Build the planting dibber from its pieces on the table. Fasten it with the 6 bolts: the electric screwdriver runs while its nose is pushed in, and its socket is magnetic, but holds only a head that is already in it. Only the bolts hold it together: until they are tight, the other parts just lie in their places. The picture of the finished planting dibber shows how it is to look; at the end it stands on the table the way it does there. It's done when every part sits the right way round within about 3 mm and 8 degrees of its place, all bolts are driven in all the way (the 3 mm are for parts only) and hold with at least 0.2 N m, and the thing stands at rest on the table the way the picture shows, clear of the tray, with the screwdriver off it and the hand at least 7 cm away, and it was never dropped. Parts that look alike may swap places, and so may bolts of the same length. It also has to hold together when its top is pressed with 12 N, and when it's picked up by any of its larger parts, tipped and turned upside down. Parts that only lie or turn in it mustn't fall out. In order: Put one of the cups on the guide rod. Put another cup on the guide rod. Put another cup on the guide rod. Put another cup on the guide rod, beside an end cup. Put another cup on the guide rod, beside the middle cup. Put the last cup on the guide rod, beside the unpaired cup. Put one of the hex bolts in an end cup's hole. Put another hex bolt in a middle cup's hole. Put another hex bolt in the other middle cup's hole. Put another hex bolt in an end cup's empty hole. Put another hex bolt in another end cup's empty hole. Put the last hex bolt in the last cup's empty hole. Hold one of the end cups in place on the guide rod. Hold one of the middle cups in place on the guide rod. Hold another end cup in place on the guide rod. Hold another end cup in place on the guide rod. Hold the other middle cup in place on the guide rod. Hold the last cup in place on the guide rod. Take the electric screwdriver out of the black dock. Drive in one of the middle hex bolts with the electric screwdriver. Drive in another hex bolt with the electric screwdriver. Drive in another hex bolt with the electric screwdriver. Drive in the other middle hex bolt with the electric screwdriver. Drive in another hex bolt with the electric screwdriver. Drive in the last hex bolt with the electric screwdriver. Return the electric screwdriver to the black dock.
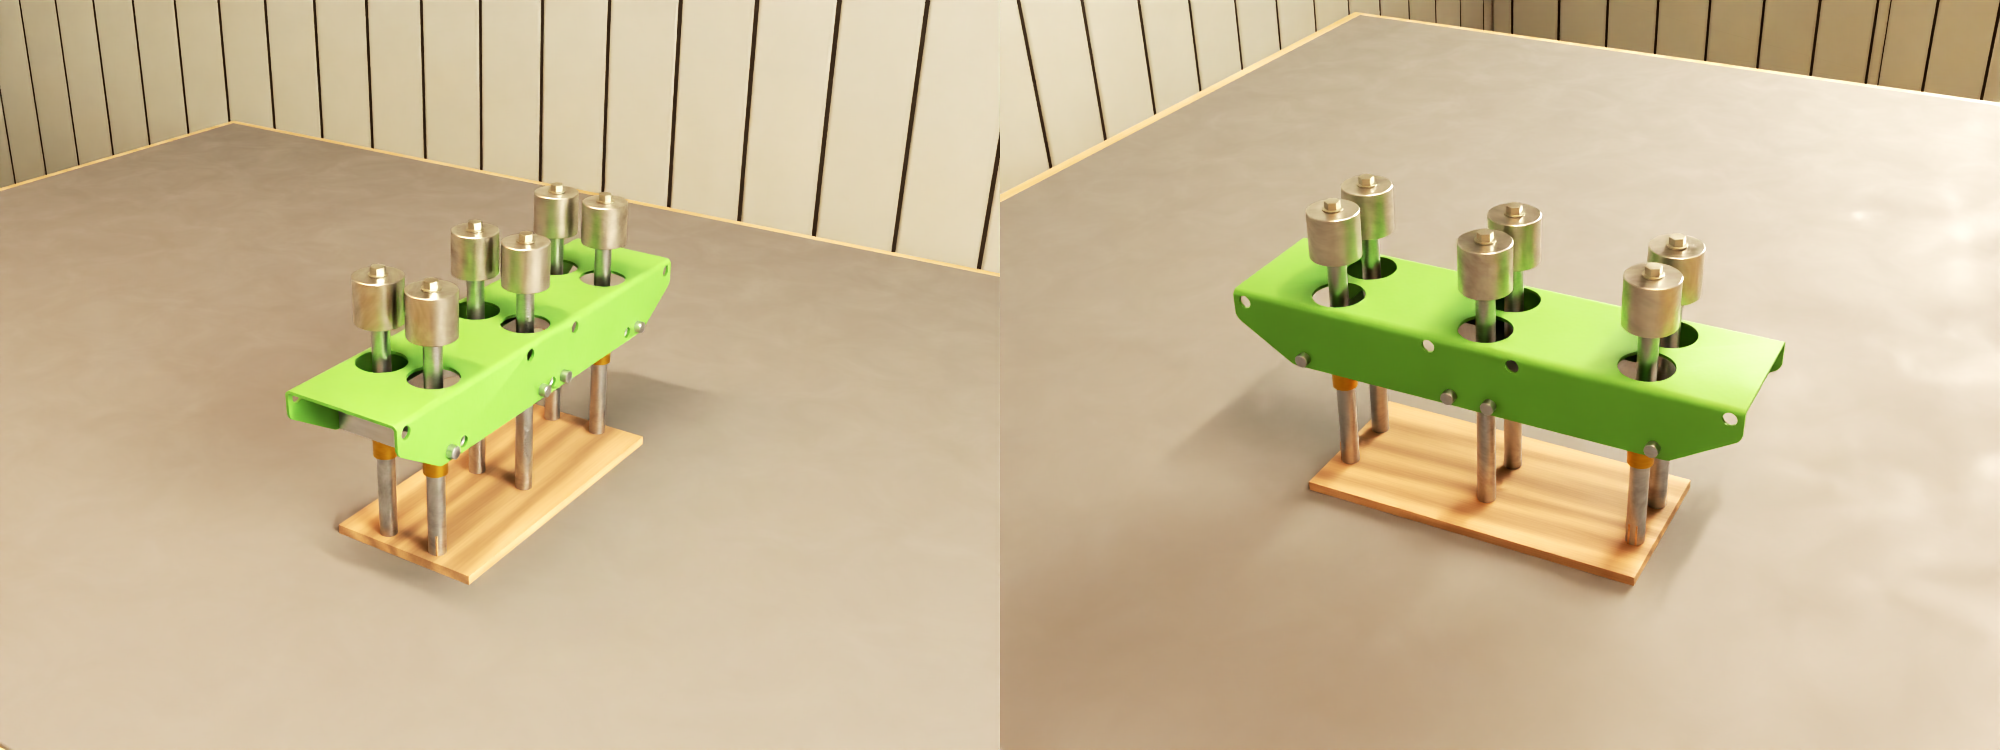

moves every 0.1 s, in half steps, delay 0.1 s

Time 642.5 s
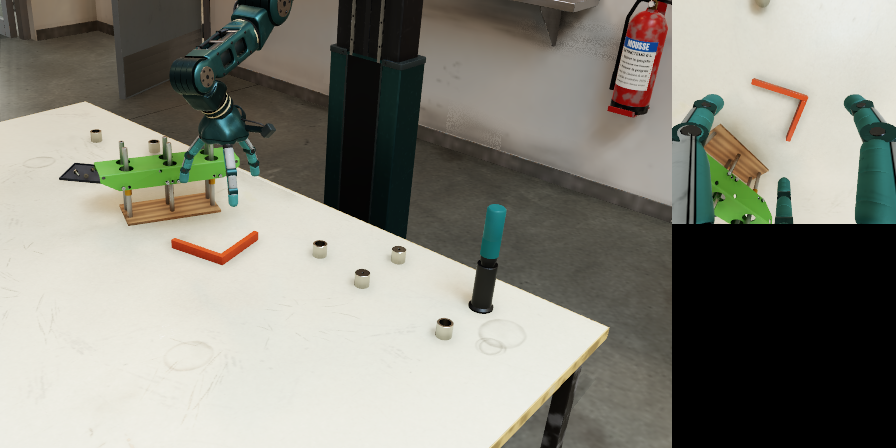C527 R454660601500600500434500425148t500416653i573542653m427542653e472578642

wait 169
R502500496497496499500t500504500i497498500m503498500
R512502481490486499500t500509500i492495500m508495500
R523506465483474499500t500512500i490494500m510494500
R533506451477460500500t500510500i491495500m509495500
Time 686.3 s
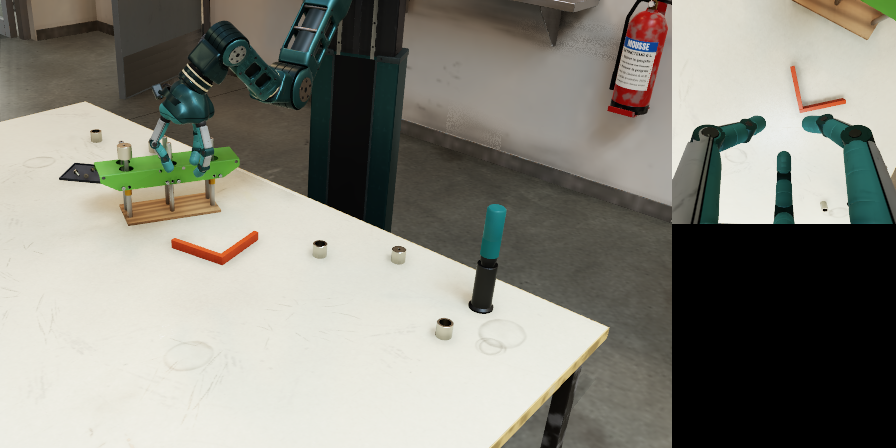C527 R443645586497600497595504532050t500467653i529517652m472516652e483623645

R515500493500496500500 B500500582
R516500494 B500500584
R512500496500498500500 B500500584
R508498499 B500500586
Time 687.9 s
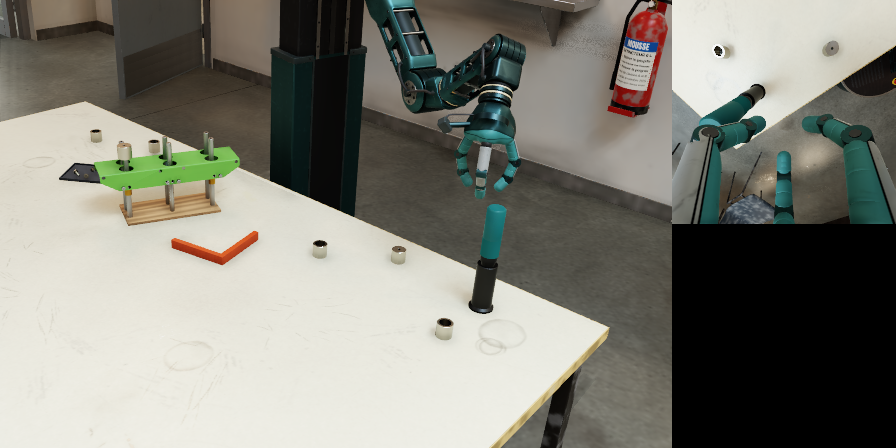C527 R582646581500600496529504596050t500467653i529517652m472516652e558623649

R478500490500504500500 B500500548
R476498489500506500500 B500500542
R475500486500506500500 B500500537
R475500486500506500500 B500500530
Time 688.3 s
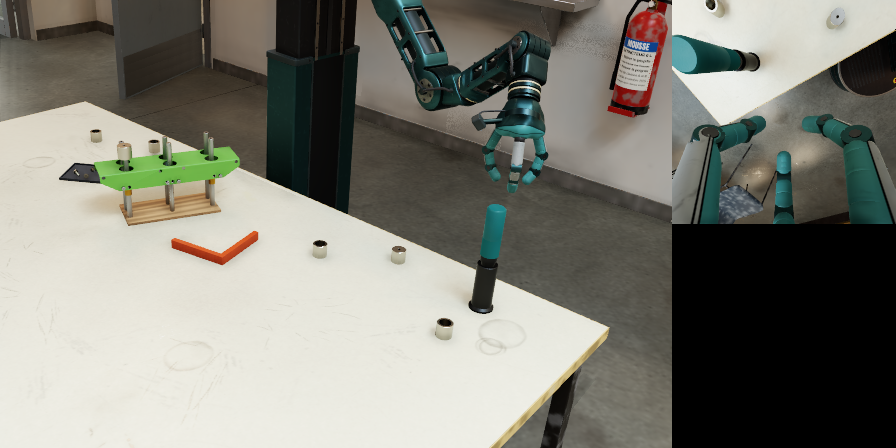C527 R596645588501600496519504598050t500467653i529517652m472516652e567623654

R473500484500506500500 B500500524
R472500482500506500500 B500500517
R472500482500506500500 B500500510
R471498482500506500500 B502500503
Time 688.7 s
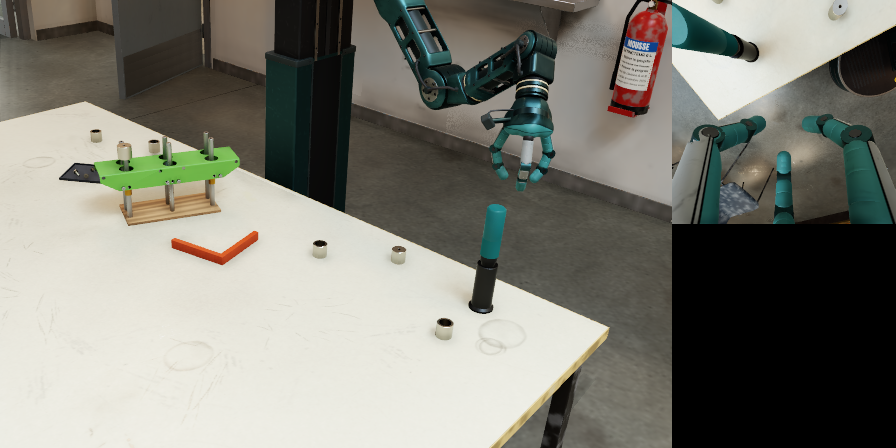C527 R599646590501600496517504598050t500467653i529517652m472516652e569622656

R472498484500506500500 B511500500
R480500486500504500500 B525500499
R491504489 B540500499
R504508491 B550500499
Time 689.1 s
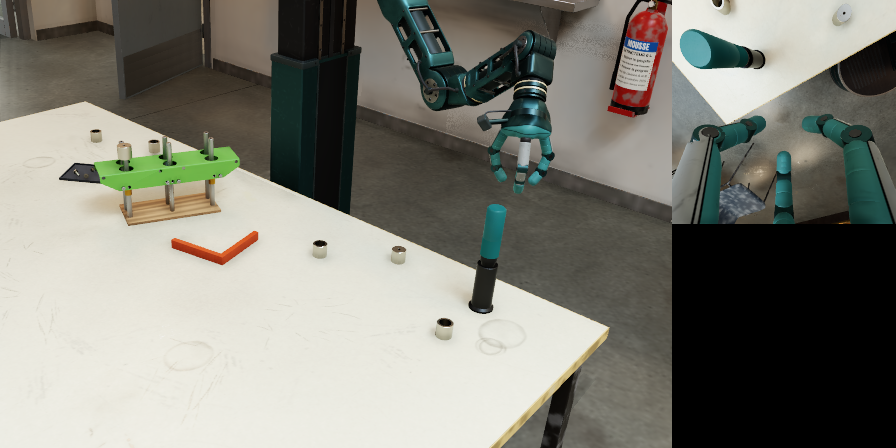C527 R599645583502600495520504598050t500467653i529517652m472516652e571622651

R505506492501502502500 B556500499
B556500499
B551500499
B541500499
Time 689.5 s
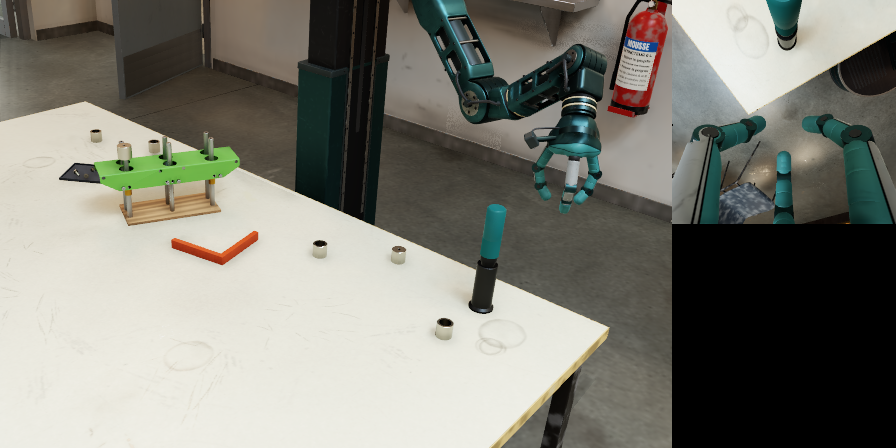C527 R617646567501600496521504598050t500467653i529517652m472516652e587622636

B527500499
R499496505 B512500500
hold
hold
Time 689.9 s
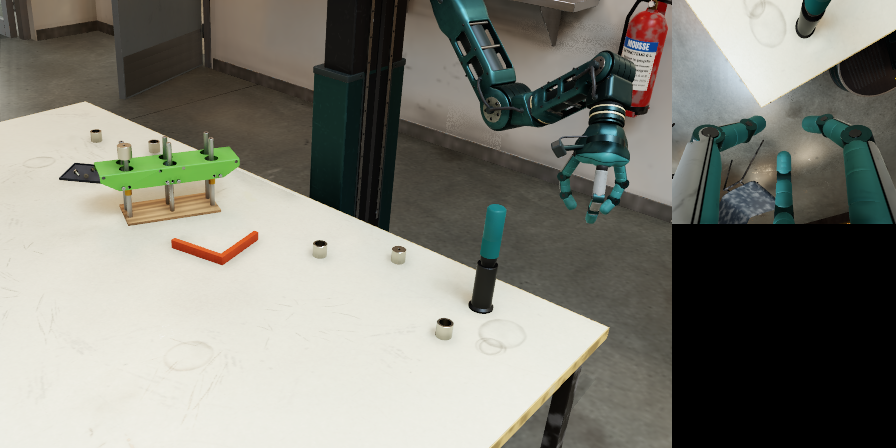C527 R625646560500600496521504598050t500467653i529517652m472516652e597622628

hold
hold
hold
hold
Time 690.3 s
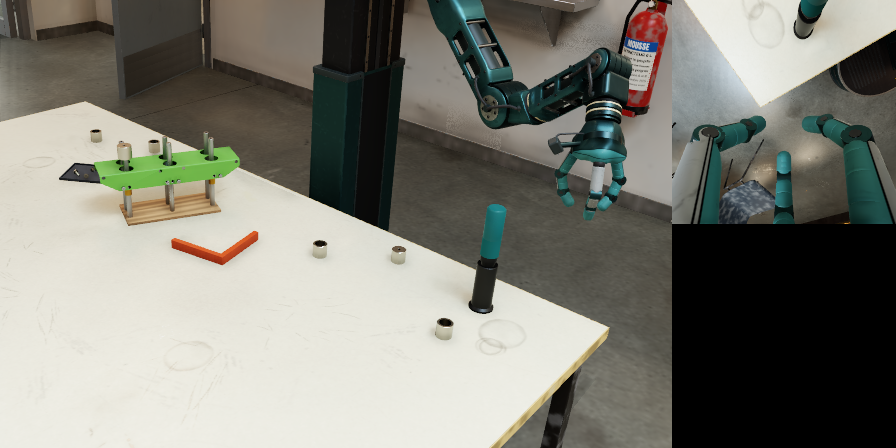C527 R624645561501600496521504598050t500467653i529517652m472516652e597622628

R498500501
hold
hold
hold
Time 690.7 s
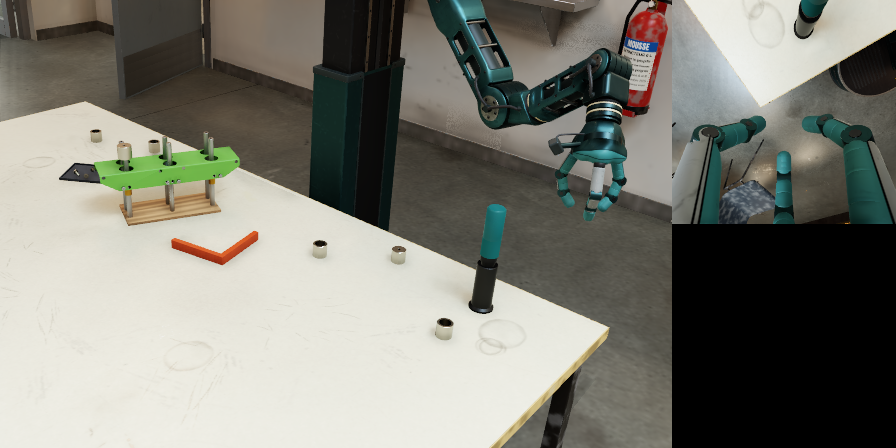C527 R624645561501600496521504598050t500467653i529517652m472516652e597622628

E498500
E486497
E463493
E432487
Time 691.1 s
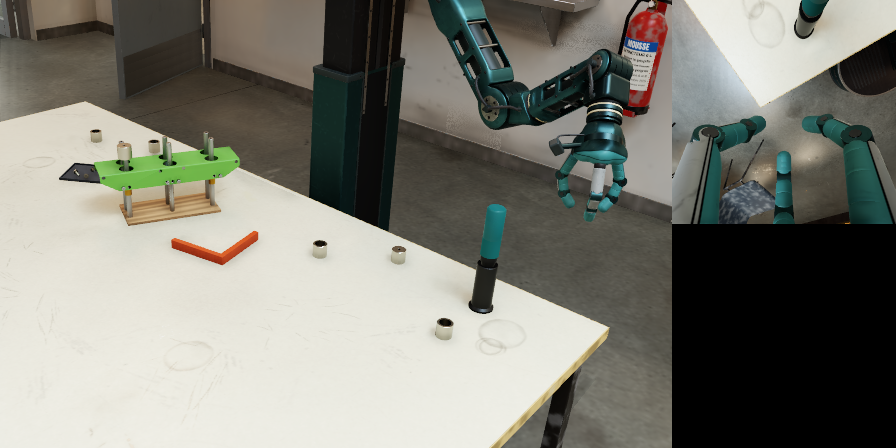C527 R624646561501600496521504598050t500467653i529517652m472516652e597622628

E401481
E374475
E354471
E342468
